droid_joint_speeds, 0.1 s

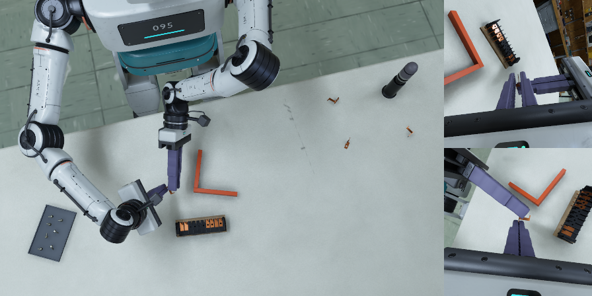R joints 69 24 -62 66 97 -105 122, 473 -102 95, -41 36 -84, 91 24 -34, 1. L joints 111 -10 -133 119 29 -75 -143, 469 -64 106, 83 -25 -51, 41 -36 84, 12. Torso joints 308. Base. Camera 727 7 1278, -27 7 -96, 22 97 1

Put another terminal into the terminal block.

[-0.01, 0.00, 0.00, 0.00, 0.00, 0.01, -0.01, 1.00, -0.15, 0.12, 0.06, -0.09, -0.08, -0.01, -0.19, 0.91, 0.006, 0.000, 0.000, 0.00]
